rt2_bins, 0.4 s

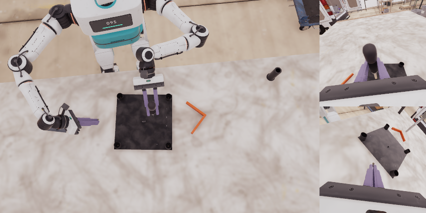R 564 -194 82, -1 68 -73, 86 38 35, 3. L 626 103 271, 82 -6 -57, -8 -100 -1, 29. Base. Camera 903 79 1375, -26 5 -96, 22 98 -1

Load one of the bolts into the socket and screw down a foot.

0 142 200 132 183 166 101 254 128 128 128 128 128 128 255 128 128 128
